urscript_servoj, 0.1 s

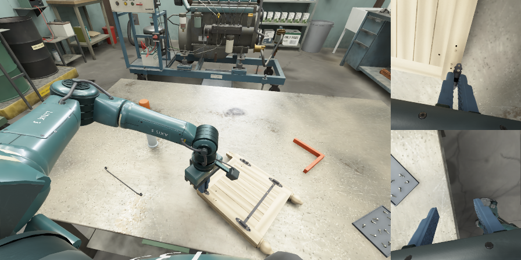R joints 60 77 -79 124 -113 82 121, 349 -350 107, 4 -13 -99, -95 -31 0, 60. L joints 80 39 -105 108 -105 72 -38, 400 146 67, 0 0 -100, -94 35 0, 9. Torso joints 406. Base. Head 25 41. Camera 106 36 582, 68 32 -66, 42 -91 0
servoj([1.0426, 1.3408, -1.3829, 2.1584, -1.9774, 1.4392, 2.1041]) # right
rq_move(115) # right
servoj([1.3934, 0.6880, -1.8354, 1.8909, -1.8263, 1.2612, -0.6655]) # left
rq_move(235) # left
set_torso([0.406])
set_base([0.000, 0.000, 0.0000])
set_head([0.4368, 0.7158])

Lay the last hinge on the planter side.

servoj([1.3740, 0.6256, -1.8320, 1.8589, -1.8386, 1.2610, -0.6309]) # left
rq_move(238) # left
set_base([0.000, 0.000, -0.0001])
